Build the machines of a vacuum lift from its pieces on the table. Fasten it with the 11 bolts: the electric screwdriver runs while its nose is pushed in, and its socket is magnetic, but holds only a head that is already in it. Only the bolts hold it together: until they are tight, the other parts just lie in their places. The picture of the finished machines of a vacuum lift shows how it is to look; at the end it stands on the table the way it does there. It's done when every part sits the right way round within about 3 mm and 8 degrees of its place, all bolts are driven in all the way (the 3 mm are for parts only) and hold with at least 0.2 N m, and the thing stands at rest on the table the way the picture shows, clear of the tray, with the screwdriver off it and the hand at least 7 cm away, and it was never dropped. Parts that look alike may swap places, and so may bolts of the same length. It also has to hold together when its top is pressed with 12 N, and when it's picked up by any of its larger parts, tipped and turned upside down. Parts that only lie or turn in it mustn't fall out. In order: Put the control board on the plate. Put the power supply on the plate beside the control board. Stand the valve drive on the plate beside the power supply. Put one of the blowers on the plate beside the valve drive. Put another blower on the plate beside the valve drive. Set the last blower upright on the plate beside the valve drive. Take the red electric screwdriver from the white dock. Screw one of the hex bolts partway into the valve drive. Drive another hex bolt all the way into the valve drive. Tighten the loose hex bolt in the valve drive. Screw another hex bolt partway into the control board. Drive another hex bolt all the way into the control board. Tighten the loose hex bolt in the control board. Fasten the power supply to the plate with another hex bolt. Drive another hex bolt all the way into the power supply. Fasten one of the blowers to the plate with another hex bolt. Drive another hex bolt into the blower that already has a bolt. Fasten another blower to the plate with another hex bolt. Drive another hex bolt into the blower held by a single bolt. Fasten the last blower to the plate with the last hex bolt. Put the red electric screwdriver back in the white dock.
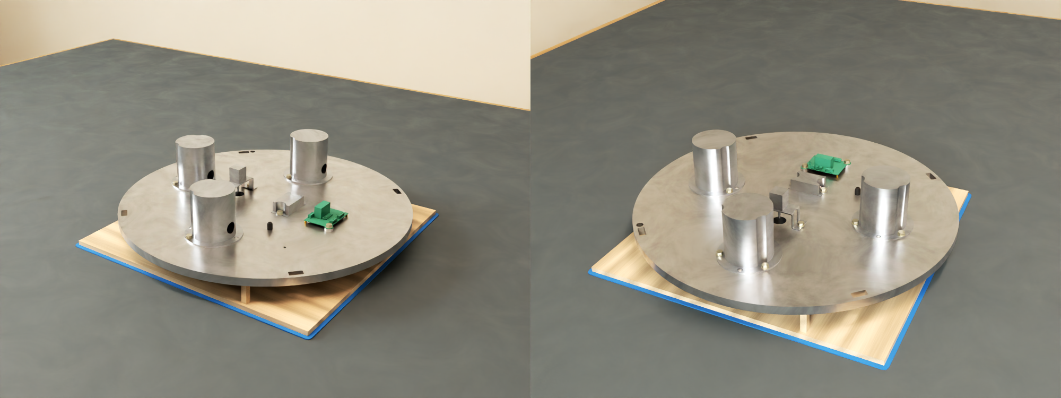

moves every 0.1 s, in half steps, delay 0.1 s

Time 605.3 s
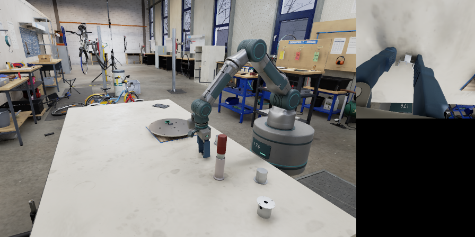C519 R535627491508599513468490594043e592498511

R500498500499498502494
hold
R502496501500500500500
hold
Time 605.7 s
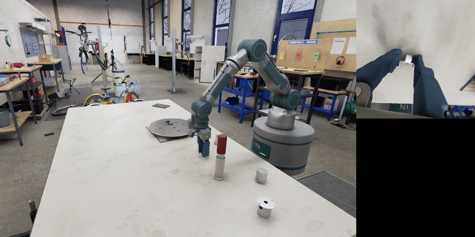C519 R535627491508599513467490594033e592497511

hold
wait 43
R500488500
R500472500
R496446505503502503500
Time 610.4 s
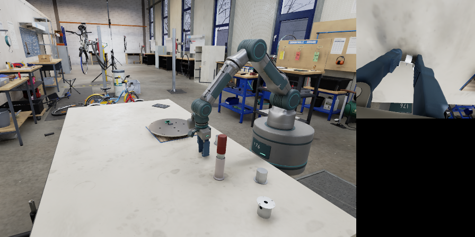C519 R535627491508599513468490594033e592497511

R492424512506508508500
R477434526510518520500
R462466543519530533500
R454490552525536541500
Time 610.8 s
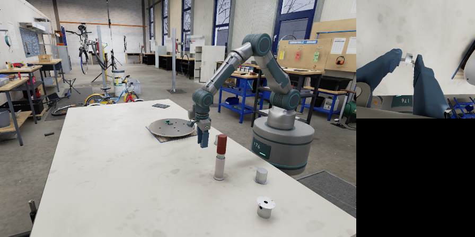C519 R532614493502599517475484596033e598490514

R452496554526538545500
R452496553527538545500
R454498552526538545500
R451496551527538546500
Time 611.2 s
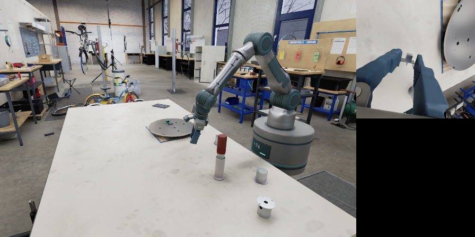C519 R522612504480591536510465593033e599491512

R450494554528538546500
R451494557527538547500
R452494558527536546500
R455492557526536545500
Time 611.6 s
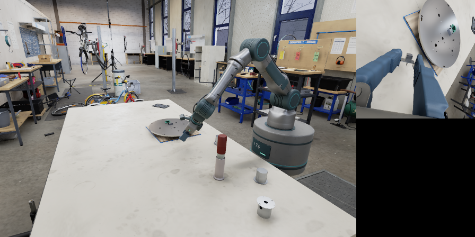C519 R510612517466570562552459575033e591500507

R456490555527538546500
R456490555528538547500
R456492553528538547500
R458494554526538545500
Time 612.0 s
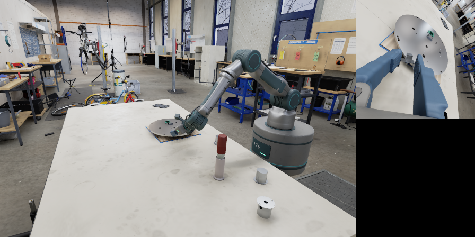C519 R501610527466549581579467552033e584511505

R460494556528538544500
R461498555527536542500
R464504546523532539500
R477514530516522528500
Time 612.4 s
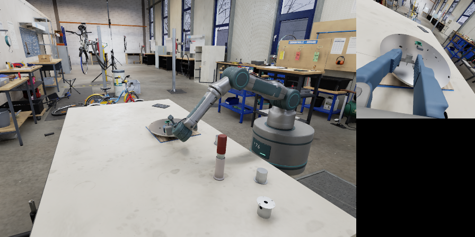C519 R492609539480524595597489523033e572533506

R492522514509510513500
R501518504
hold
R504500500
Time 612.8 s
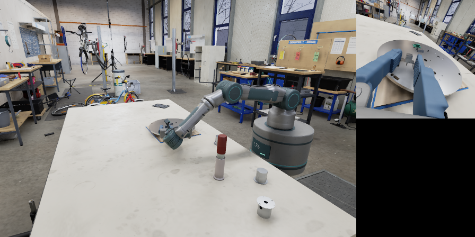C519 R489613543488514598599500512033e568547507

hold
hold
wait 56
R504500500500500498500
R504502502501500496500
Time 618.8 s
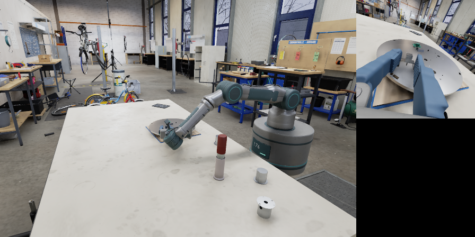C519 R489613543488514598599500512033e568547507

R504504503501500496500
R503502503501500496500
hold
hold
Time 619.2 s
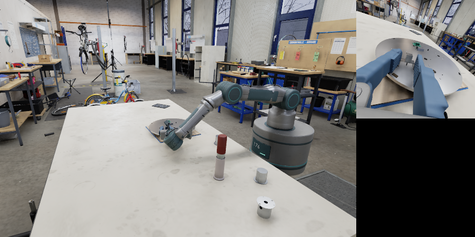C519 R489614543488514598599497512033e568548507

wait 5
R502496501500500500514
R502498501500500500509
hold
hold
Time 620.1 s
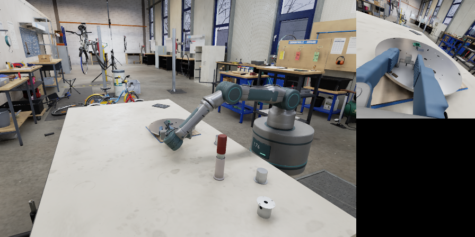C519 R489614543488514598599496512042e568548507

R503496499
R505496493
R508494486
R508494469
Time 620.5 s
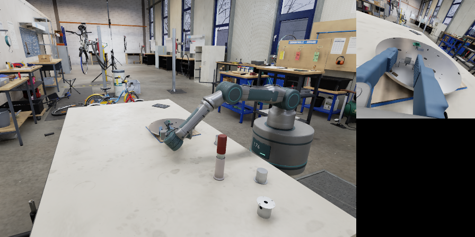C519 R489614542488514598599496512042e568548507

R508492454
R505492453
R506490464
R505494481
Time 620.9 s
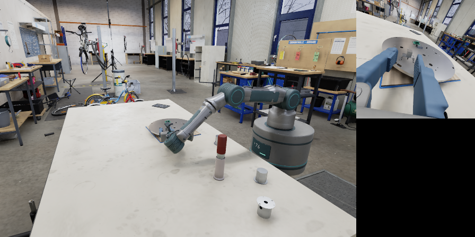C519 R490613533488514598599496512042e569550502

hold
hold
hold
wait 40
R502496501499502502482
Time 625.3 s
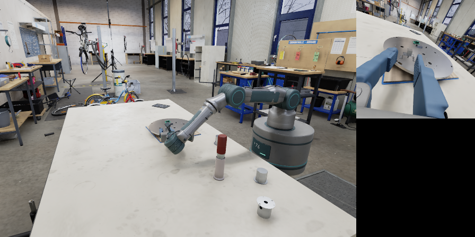C519 R491613532488514598599496512042e570551501

R503496503492508505500
R504496508482516511500
R504492511472526519500
R504490512464534522500
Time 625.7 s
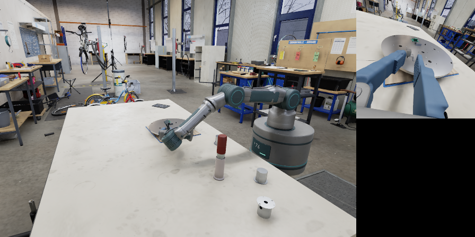C519 R491613533496522597600503504024e569551502

R500488512460536524500
R499488511458538525500
R500490509459538526500
R499490510458538524500
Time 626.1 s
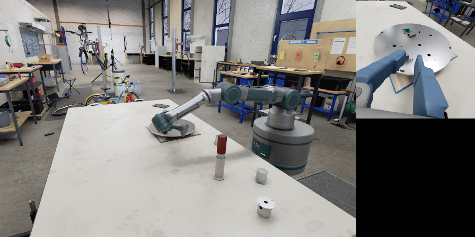C519 R490611535516554583593519469024e566549511

R498490508459538525500
R499488508458538524500
R500486506458538525500
R498484507458536526500
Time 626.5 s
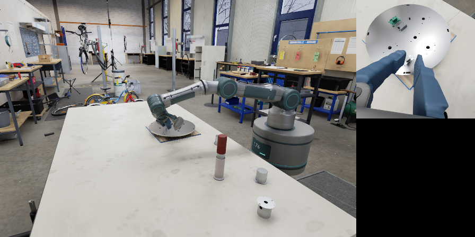C519 R489609537524579556576520439024e565541521

R497484506457536526500
R496484507458538525500
R494484505458538526500
R493484503457538524500
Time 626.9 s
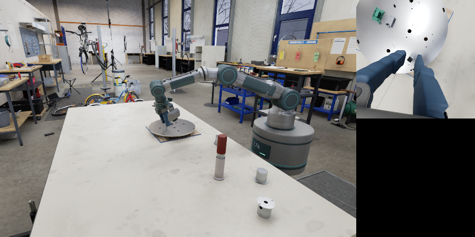C519 R488607538520594528556512418024e567529530

R494482503458538524500
R493484505460536525500
R495498502472526519500
R498512499485514512500
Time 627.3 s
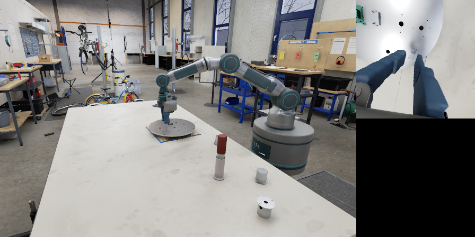C519 R486604539506600495531494405024e573515542

R501514496
R502502501498500501500
hold
hold
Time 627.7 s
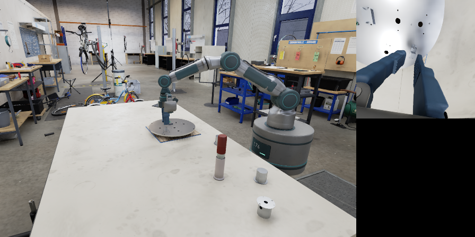C519 R485606539503600491528490405024e574512544

hold
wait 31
R503502497
R504514493500502500500
R503526490
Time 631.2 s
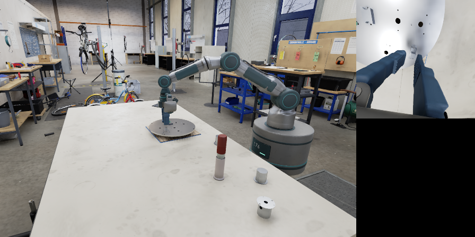C519 R486608538503600491528490405024e574513544

R503530490499502502500
R502530492
R505524497
R504516499
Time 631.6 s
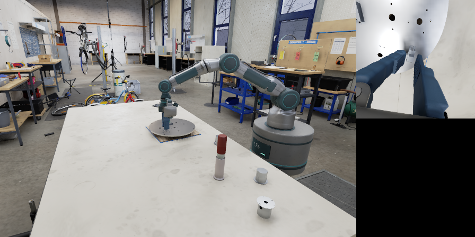C519 R486614537502600490527490404024e573514543

hold
R502498499
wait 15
R502498501
R502502501
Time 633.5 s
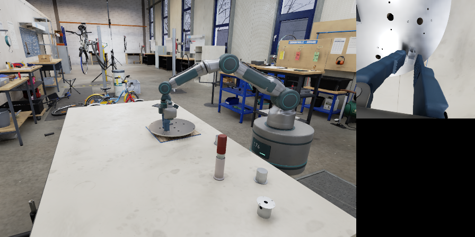C519 R486616537502600490527490404024e573515543

R501504502
R501502502
R502500501
hold
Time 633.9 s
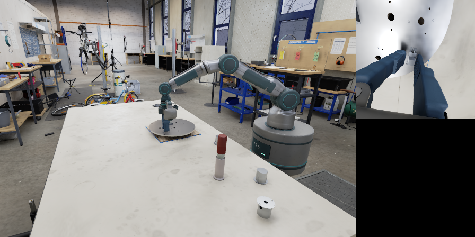C519 R486617538502599490527490404024e572516544

R502498499500500500485
hold
hold
hold
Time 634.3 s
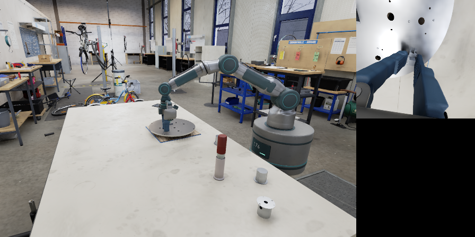C519 R486617537502599490527490404013e572516544

hold
R502496499500500500495
R502496499500500500504
hold
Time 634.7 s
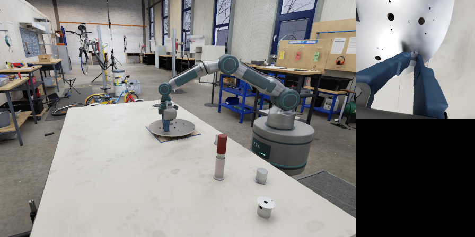C519 R486617537503599490527490404013e572516544

hold
hold
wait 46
R502490501
R504476501
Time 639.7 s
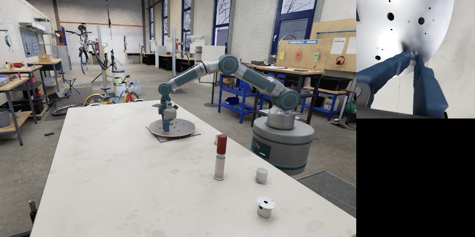C519 R486617537503599490527490404013e572516544

R511468513500496500500
R530470540500490500500
R548478564500484500500
R555484577500480500500
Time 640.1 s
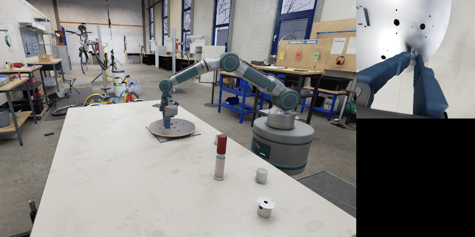C519 R488612541503599490531490405013e574512546

R550496569501480498500
R536510549501486498500
R521518527503492499500
R510522511
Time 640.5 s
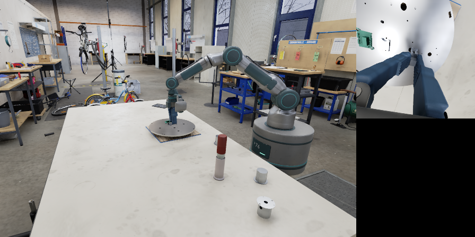C519 R498613556504599490543489410013e580505553

R505520503
hold
hold
R504496497
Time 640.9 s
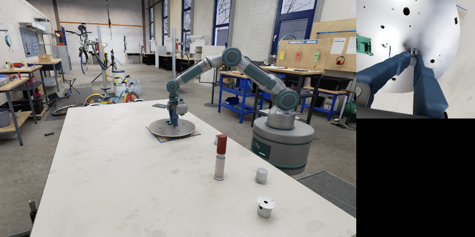C519 R499616557505600491544490411013e579506553

hold
hold
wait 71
R504500497499498502500
R502502496499496502500
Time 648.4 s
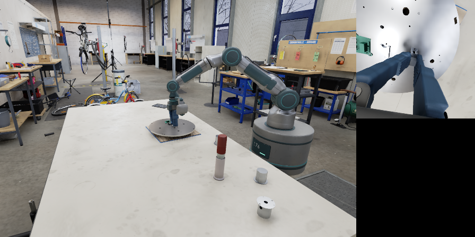C519 R499616557504600491544490411013e579506553

R502502496
R502502496
hold
R503496499
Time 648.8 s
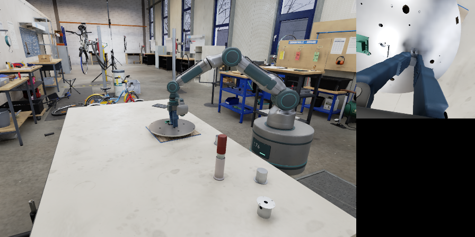C519 R499617556504600491546490412013e579506553

hold
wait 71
R503496499499500502500
hold
hold
